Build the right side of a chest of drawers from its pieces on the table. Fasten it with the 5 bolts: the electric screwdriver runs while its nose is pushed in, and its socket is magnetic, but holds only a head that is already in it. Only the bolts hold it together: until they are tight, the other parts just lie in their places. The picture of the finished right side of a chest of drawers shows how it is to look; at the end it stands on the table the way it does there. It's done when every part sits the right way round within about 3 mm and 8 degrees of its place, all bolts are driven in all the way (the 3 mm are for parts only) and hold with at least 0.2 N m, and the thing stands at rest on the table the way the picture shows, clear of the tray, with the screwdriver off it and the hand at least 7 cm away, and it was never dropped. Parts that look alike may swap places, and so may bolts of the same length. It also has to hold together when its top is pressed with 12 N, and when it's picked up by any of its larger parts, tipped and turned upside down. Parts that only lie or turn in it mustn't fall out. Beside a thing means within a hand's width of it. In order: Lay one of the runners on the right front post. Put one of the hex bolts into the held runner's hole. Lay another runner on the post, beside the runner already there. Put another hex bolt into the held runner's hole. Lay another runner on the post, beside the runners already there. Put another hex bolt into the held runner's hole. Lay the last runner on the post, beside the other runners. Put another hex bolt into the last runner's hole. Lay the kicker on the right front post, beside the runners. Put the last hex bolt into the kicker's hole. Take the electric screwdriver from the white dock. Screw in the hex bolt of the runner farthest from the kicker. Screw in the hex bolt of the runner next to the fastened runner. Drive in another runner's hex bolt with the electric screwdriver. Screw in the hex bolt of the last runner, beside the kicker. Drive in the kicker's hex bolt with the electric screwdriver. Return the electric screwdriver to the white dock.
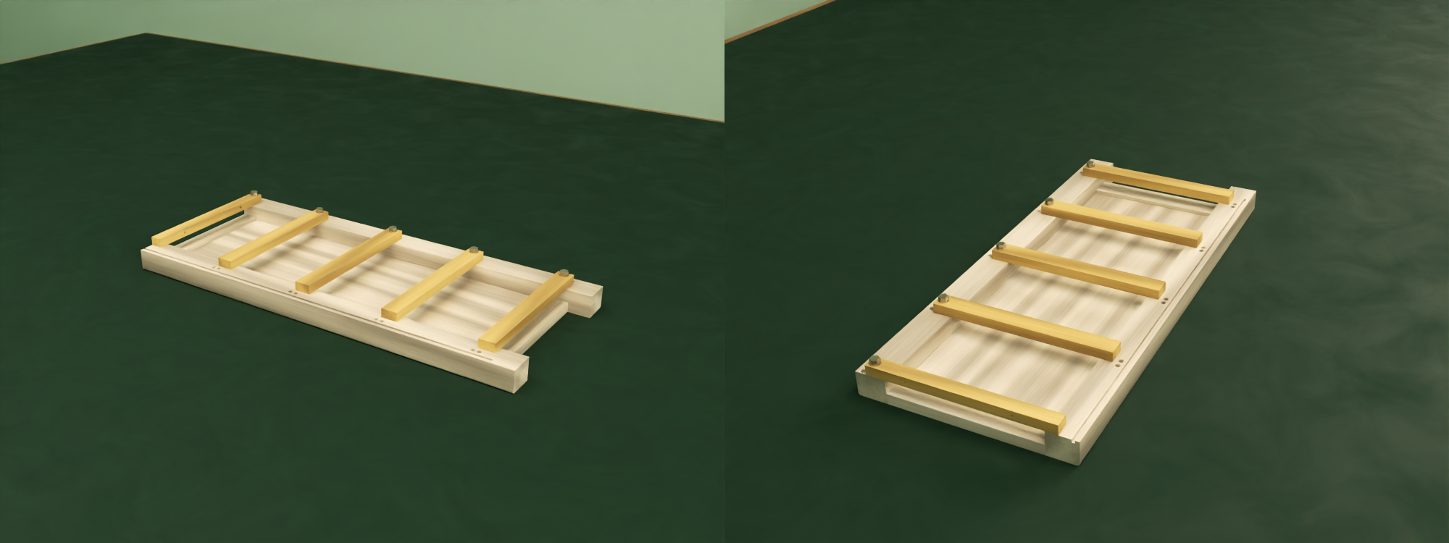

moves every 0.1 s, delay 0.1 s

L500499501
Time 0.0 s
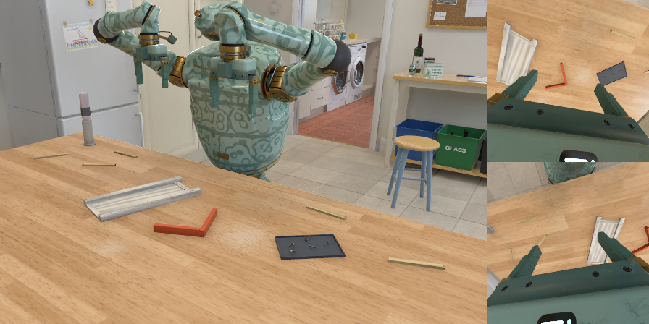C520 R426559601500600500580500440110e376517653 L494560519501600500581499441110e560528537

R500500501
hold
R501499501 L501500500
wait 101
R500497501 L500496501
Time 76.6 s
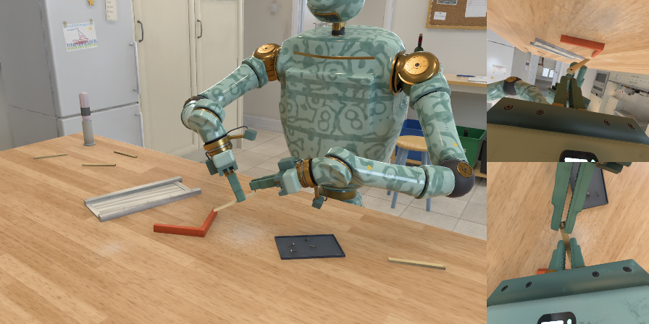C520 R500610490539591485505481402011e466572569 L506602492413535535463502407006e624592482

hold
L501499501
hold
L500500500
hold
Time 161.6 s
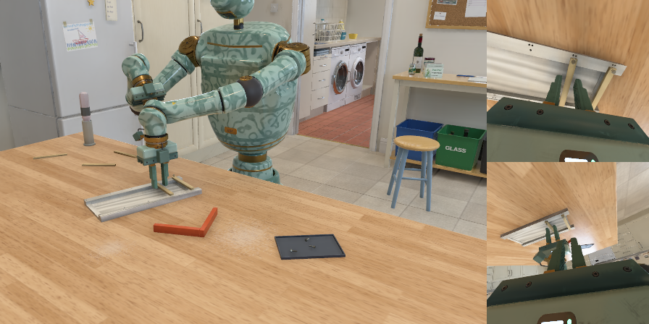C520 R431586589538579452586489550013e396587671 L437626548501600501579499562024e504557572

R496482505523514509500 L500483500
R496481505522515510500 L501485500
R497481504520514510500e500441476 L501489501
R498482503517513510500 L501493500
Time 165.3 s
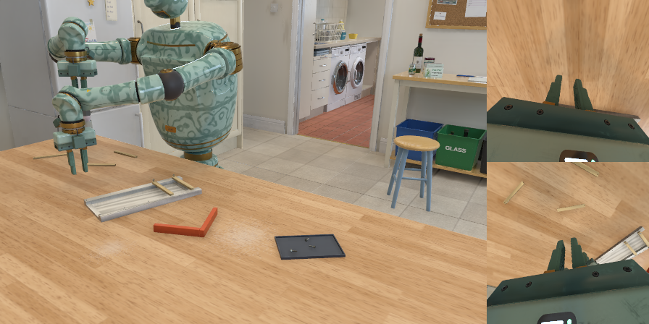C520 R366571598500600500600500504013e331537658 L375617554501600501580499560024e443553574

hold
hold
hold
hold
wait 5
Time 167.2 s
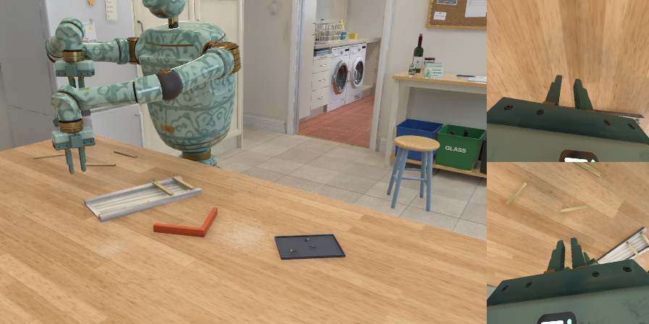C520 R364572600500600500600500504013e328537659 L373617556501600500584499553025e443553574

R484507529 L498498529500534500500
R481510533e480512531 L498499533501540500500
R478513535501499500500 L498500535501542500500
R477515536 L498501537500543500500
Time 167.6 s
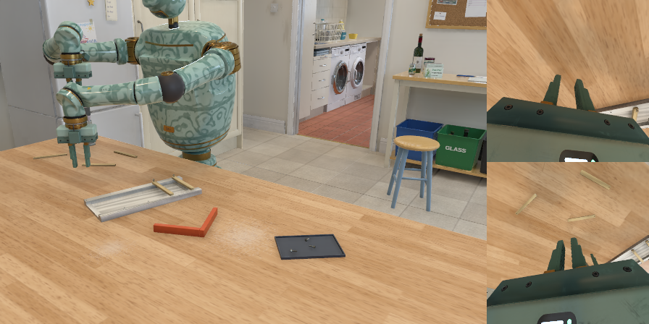C520 R357575612500600499600500504013e320541671 L373617568501600500600499506028e444555573

R478516538 L498502537500543500500
R480516537 L498503536501542500500
R481516536e490516540 L497503537501543500500
R483515532 L497503537500543500504
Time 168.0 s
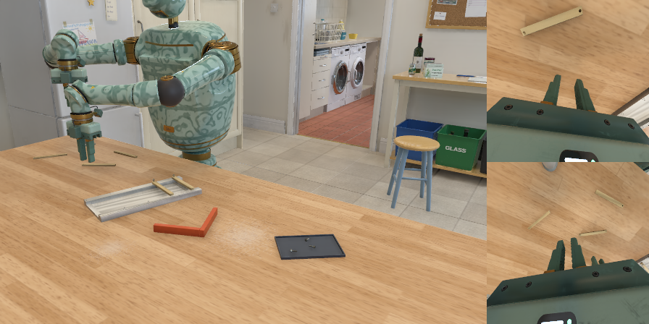C520 R347583628500600500600500504013e313546689 L372618584501600500582499443028e444559575

R486513526501499500500 L498505536500542500500
R490510520 L499507533500540500500
R494506513 L499510528500534500500
R496503507500500500500 L498512523500527500500
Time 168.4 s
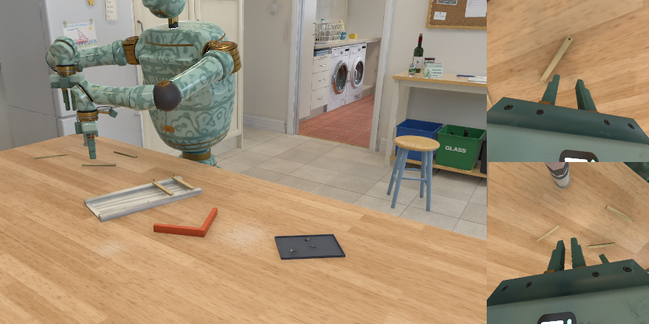C520 R341588640500600500600500506013e311551703 L371620599500600499531499405032e440563578

L499511515500518499500
L500509509500510500503
R501500500 L500507504501504500500
L500504501500501500495
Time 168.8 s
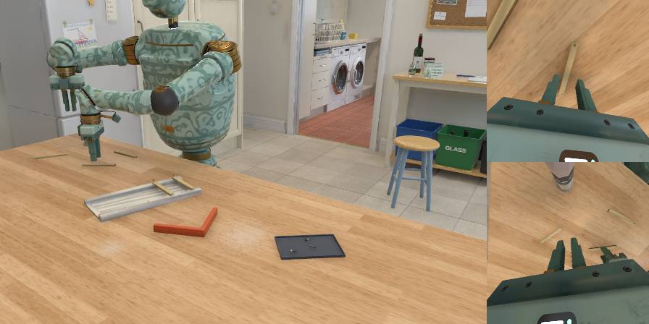C520 R340589642500600500600500506013e311552705 L371625606501600499501499400035e438568582

hold
hold
hold
hold
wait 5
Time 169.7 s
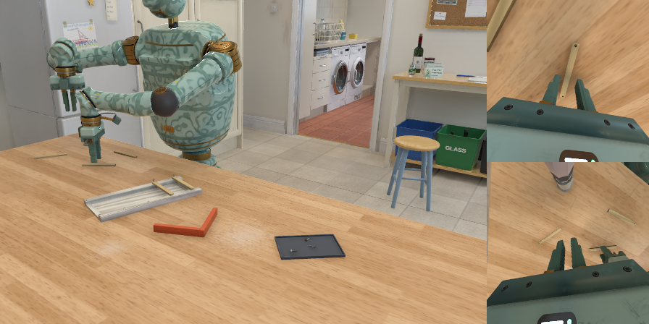C520 R340590642500600500600500506013e311552705 L370626606501600499500499400030e438568582

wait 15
L499501501
L498503501501500500497
L495505501501500500507
L493507501
L493507501
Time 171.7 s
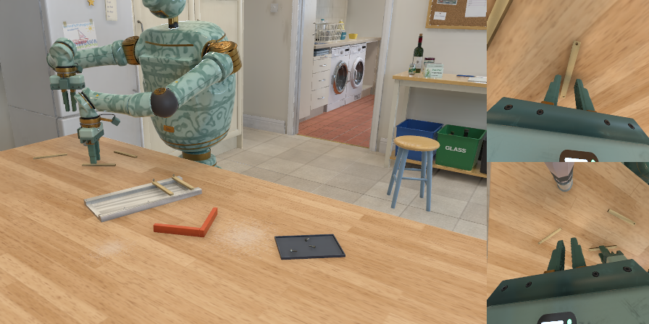C520 R340590642500600500600500506013e311552705 L369628607501600500500500400027e437569584

L494506501499500501497
L495504501500500501507
L497503500500500500490
L499502500500500500495
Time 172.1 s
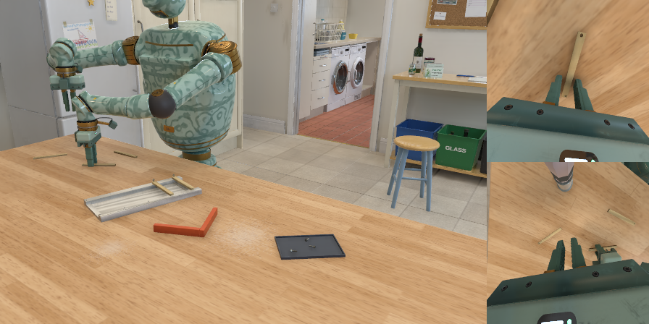C520 R340590642500600500600500506013e311552705 L366631607500600500500500400024e435571586

L500502500
hold
hold
L501501500500500500495
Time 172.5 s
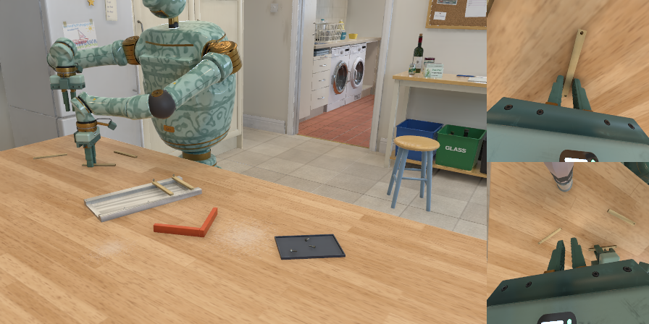C520 R340589642500600500600500506013e311552705 L366631607500600500500500400019e435571587

hold
L501502501
hold
L501502502500500500486
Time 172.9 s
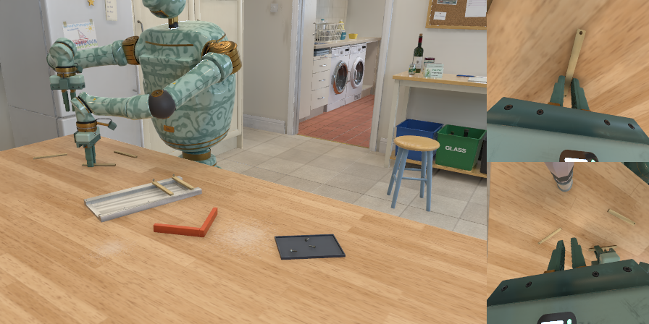C520 R340590642500600500600500506013e311552705 L366631607500600500500500400014e435571587

hold
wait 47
L501501502
L500499502
L500496502
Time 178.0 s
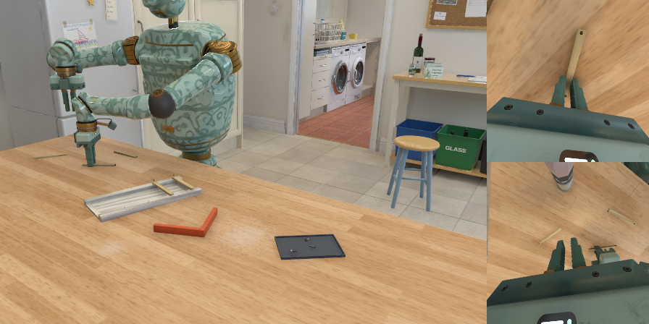C520 R340590642500600500600500506013e311552705 L366631607500600500500500400011e435571587

L501490501
L501485500
L500481500
L500480500
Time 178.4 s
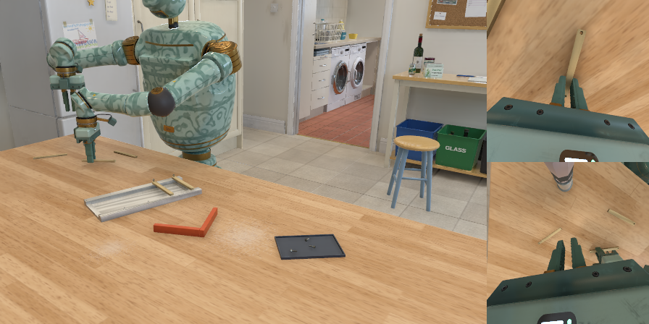C520 R340589642500600500600500506013e311552705 L366626607500600500500500400011e435569586

L500481500
L500484500
L500488500
L500493500
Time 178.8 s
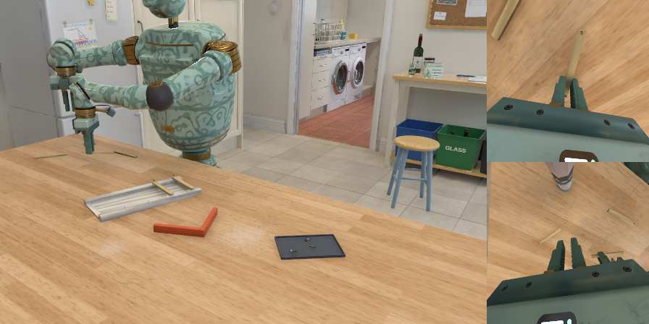C520 R340589642500600500600500506013e311552705 L366619607500600500500500400011e434564584

L500497500
hold
L501499500
hold
hold
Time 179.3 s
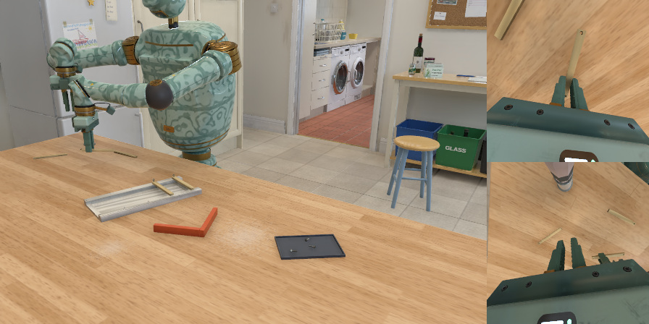C520 R340590642500600500600500506013e311552705 L366617607500600500500500400011e434563583

hold
B500505500
B500515500
B500527500
B499537500
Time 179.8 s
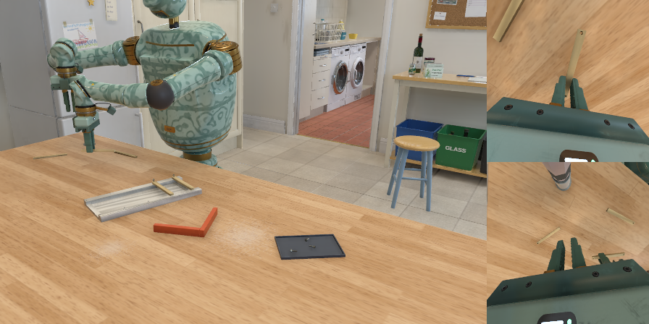C520 R342590640500600500600500506013e313552703 L368618606500600499500499400011e436563582

B499545500
B500554500
B500560500
B499562500
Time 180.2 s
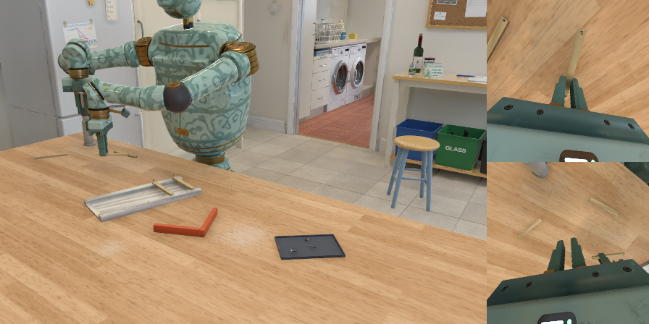C520 R358590628500600500600500506013e329552692 L384617594500600499500499400011e452563570

B499564499
B499561499
B499558500
B500554500
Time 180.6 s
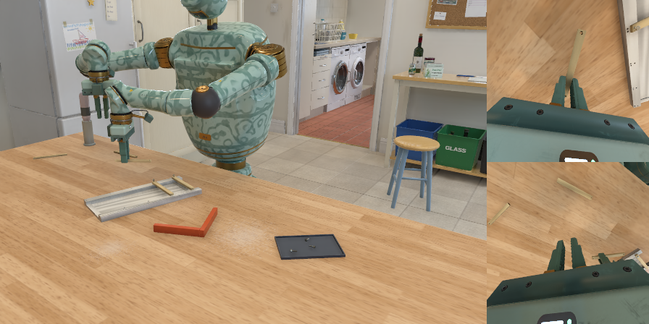C520 R381589612500600500600500505013e351552676 L407617577500600500499500400011e475563554

B500545500
B499537500
B499526500
B500514500
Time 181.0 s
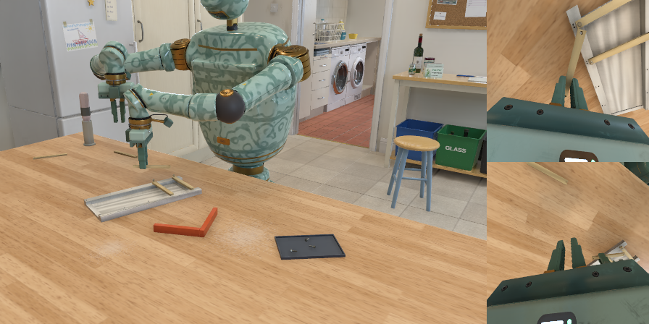C520 R397590600500600500600500505013e368552664 L423618565500600500499500400011e491563542

L498500502500500499500
L499500501
hold
hold
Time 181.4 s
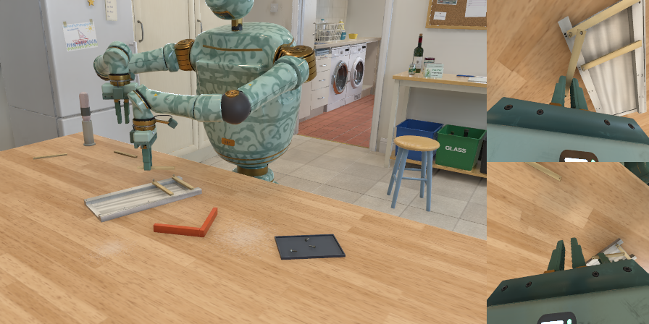C520 R400590598500600500600500505013e371552661 L426618563501600500499500400011e494563540

hold
hold
hold
hold
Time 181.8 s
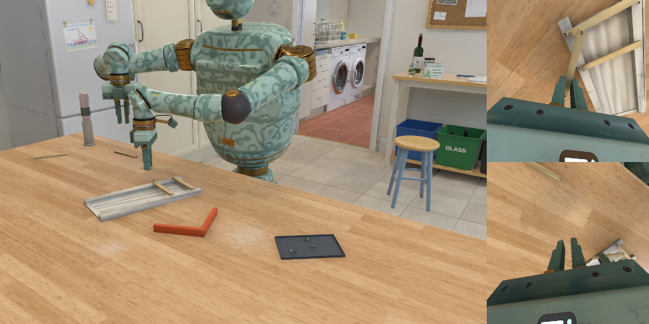C520 R400590598500600500600500505013e371552661 L426618563501600500499500400011e494563540

hold
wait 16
R501500499499502499500 L501499500501498501500
R503500498498504497505 L501499500502496502500
R505500495497506495500 L502498499504493504500
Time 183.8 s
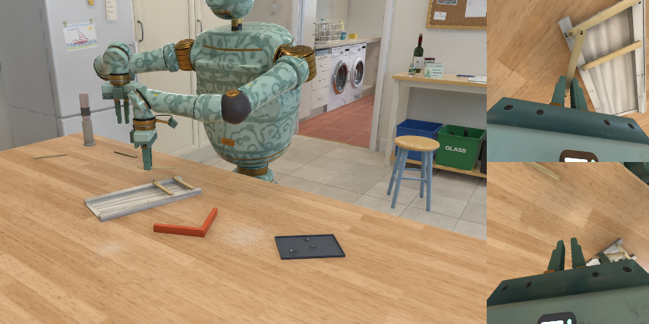C520 R400590598501600500600499504013e371552662 L426617563500600500501500400011e494563539

R506501493496509493500 L502497498506490506500
R508502490496512490500 L503496496509485508500
R511501488495514487500 L503495496512482510500
R513501486494517485500 L504494496514480510500
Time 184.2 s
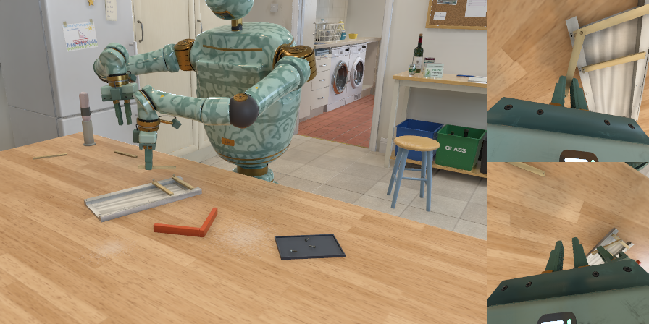C520 R403590594511599494599488491018e371555663 L427616562491599509516510402011e501565535

R513501484494519483505 L504494496515479510500
R513502483494519482500 L504494495516479509500
R513502483495519481503 L504494494517480508500
R513501483497519479500 L505493494518481508500
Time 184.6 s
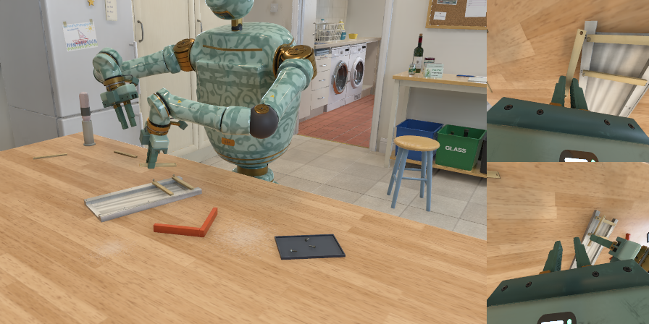C520 R408591587532593479587463467023e373560666 L429614560471592524543535417011e514571530

R513501482498518478503e506519506 L505493494519482508500
R514502483498517478500 L504494494520483506500
R514503484499516477500 L504495494521483505500
R513503484501515476500 L505494495522484505500
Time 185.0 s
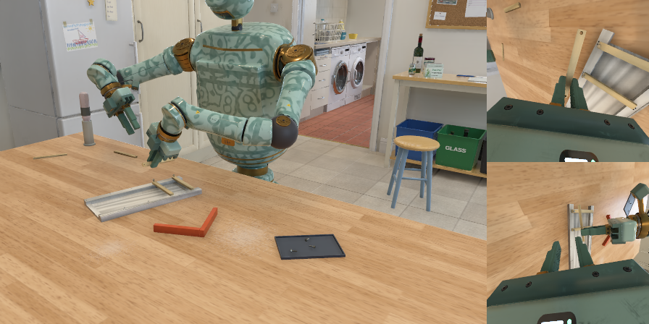C520 R414592579552578465558438448029e375568668 L430611558453579539558561445011e527578528

R513502484502514476505 L506493494522485505500
R513502484502513475500 L506493494523486504500
R513502484502512475503 L505494494524487503500
R513502484503511474500 L505494494525488503500
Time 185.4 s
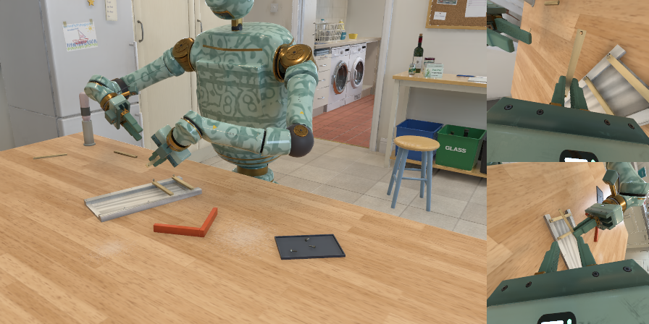C520 R420593572569556453519425437034e379576669 L433608555437560550562577484011e539584530

R512502485504510474503 L505494494525490502500
R512503486504508475500 L506494494526491502500
R512503486505506475500 L506494493527492502500
R511503486505505476500 L506494493527494502500
